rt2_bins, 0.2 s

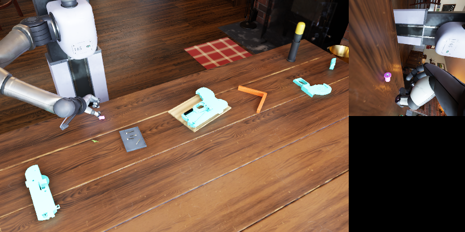R 374 -39 55, 13 69 -71, -96 26 8, 13, tips 14 21 91, 14 58 91, 5 36 62, -9 34 55. Base. Camera 1351 -270 884, -64 38 -67, 51 86 1

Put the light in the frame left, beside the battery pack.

0 126 132 113 128 127 128 212 128 128 128 128 128 128 128 128 128 128 128 128 128 128 128
